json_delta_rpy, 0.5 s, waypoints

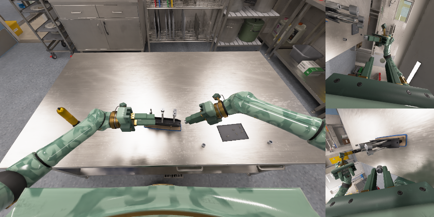R 403 -122 931, 1 78 -63, 0 -63 -78, 18. L 368 42 996, 0 -100 1, 0 1 100, 33. Base. Head 0 55. Camera 116 0 1432, 57 0 -82, 0 -100 0

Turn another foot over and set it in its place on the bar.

{"right": {"position": {"x": -24.1, "y": 53.8, "z": 43.9}, "rotation": {"roll": 22.7, "pitch": 0.0, "yaw": -0.1}, "grip": 0.00}, "left": {"position": {"x": 0.1, "y": 0.0, "z": 0.0}}, "base": {"forward": 0.1, "left": -0.3, "turn_left": 0.0}}
